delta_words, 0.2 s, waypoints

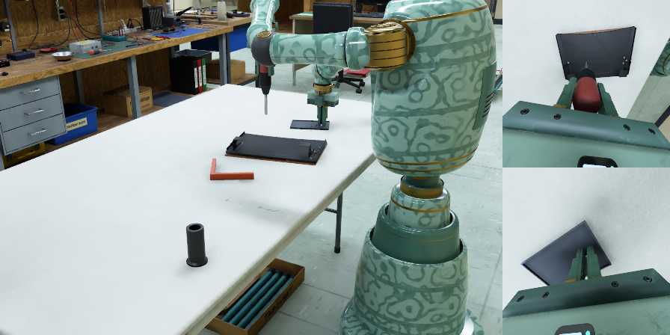R 263 633 1964, 0 100 0, 87 0 -49, 6. L 39 377 1727, 0 100 -1, 81 0 -59, 36. Base. Camera 648, -1 38 92, 100 2 0

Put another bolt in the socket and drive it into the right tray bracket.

R right 1 down 1 tipaway 0 open 2 L up 1 tipaway 0 close 10 B500500500
